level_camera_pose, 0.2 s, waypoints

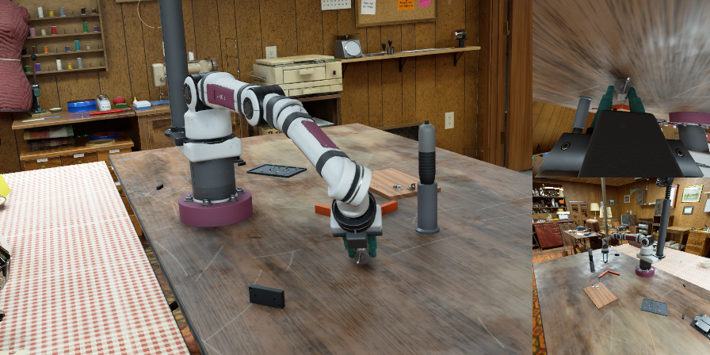R 144 426 1086, 16 71 68, -98 4 19, 26. Camera 450, -2 25 97, 100 7 0
R536606522516571568402504519026

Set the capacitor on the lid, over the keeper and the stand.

R536604522515574565402502520016
